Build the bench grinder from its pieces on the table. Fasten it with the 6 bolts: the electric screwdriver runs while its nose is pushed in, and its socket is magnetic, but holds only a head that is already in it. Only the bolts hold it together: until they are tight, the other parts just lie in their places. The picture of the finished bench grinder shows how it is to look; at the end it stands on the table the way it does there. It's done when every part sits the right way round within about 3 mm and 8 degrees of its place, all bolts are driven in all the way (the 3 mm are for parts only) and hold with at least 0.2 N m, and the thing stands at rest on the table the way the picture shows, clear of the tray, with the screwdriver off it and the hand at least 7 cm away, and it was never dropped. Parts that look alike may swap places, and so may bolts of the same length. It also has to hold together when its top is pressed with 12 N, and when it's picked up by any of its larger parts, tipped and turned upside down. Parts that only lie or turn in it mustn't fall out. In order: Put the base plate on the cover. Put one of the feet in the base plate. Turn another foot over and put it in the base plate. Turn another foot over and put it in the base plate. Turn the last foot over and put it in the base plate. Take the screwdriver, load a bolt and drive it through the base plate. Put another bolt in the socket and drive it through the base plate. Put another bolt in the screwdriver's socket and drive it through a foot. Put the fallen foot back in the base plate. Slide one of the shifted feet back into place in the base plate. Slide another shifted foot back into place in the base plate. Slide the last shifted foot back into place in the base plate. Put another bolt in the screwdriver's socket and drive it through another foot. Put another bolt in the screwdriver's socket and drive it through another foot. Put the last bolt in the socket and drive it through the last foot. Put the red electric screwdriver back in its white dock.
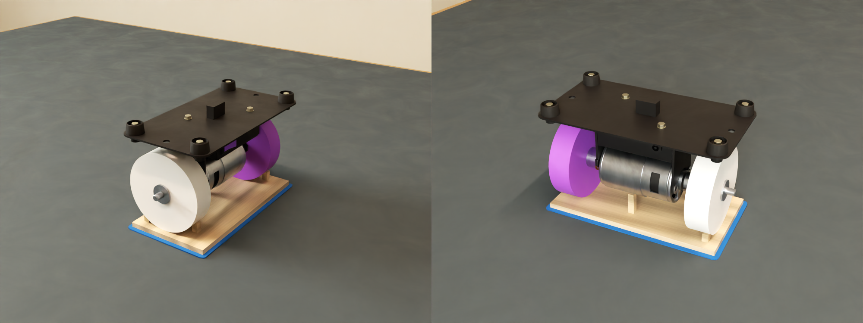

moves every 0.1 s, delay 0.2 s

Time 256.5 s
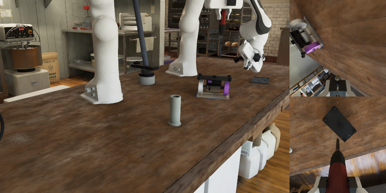C518 R589503553500600500587500549027e471432546 L638570605450564441555576535002e604440666

R532504543500501499500 L487498492509482526500
R531507543500501500500 L486498492510483526500
R530511541501502500500e533516518 L485498492511484527500
R528515538 L486498491511485528500
R521520528 L485498491511486528500
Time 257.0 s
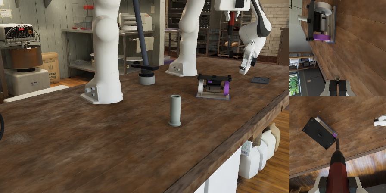C518 R606506576500600501589500546027e489439554 L631569601443549434499579561002e606441665

R513523518500500499500 L484498490511487528500
R506520508 L484497489511488528500
R502513502 L485498489511489528500
R500506498 L485498488512490528500
L484498487512491528500
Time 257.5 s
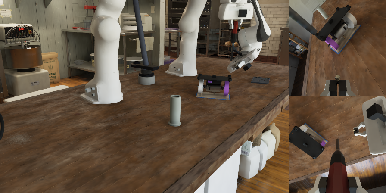C518 R612516585500600500589499546027e496444558 L624567596439535429451554568002e609443663

L484498485511492527500
L484499485510494525500
L486498486507496519500
L488499487505497512500
L491499489
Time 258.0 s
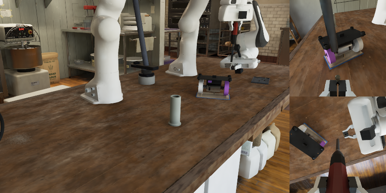C518 R612517584501600501589499546027e496444558 L616567588436519426425508566002e613446660

L493500491
L496500496500500500500
hold
L500500500
hold
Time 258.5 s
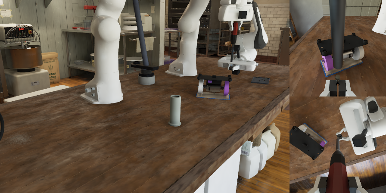C518 R612517584501600501589499546027e496444558 L612567584436517425424500565002e613447658

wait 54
R501501500500501500500
R500504500500502500500
R500507500500502500500
R500507501500503500500
R500507500500503500500
R500506500500502500500
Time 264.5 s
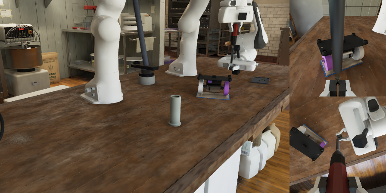C518 R612519584501600501590499544027e497444558 L612567584436517425424500565002e613447658

R500505499
R500503500
R500501500
R500501500
hold
